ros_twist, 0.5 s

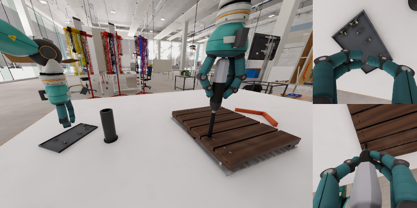R 456 -189 184, 2 0 -100, 1 -100 0, 19, tips 0 -18 144, 12 18 146, -12 19 146. L 548 284 48, 0 0 -100, -86 -51 0, 7, tips 0 12 129, 12 -11 131, -12 -11 131. Base. Head -4 20. Camera 195 -7 248, 94 -7 -34, -8 -100 0

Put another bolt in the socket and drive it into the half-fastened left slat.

right_twist: {linear: {x: 0.000, y: 0.000, z: 0.000}, angular: {x: 0.00, y: 0.00, z: 0.00}}
right_gripper: {position: 0.004}
right_thumb: {thumb_x: 0.000, thumb_y: 0.000, thumb_z: 0.000}
right_index: {index_x: 0.000, index_y: 0.000, index_z: 0.000}
right_middle: {middle_x: 0.000, middle_y: 0.000, middle_z: 0.000}
left_twist: {linear: {x: 0.001, y: 0.000, z: -0.001}, angular: {x: 0.00, y: 0.00, z: 0.00}}
left_gripper: {position: 0.006}
left_thumb: {thumb_x: 0.000, thumb_y: 0.000, thumb_z: 0.000}
left_index: {index_x: 0.000, index_y: 0.000, index_z: 0.000}
left_middle: {middle_x: 0.000, middle_y: 0.000, middle_z: 0.000}
cmd_vel: {linear: {x: 0.000, y: 0.000}, angular: {z: 0.000}}
head: {pan: 0.00, tilt: 0.00}
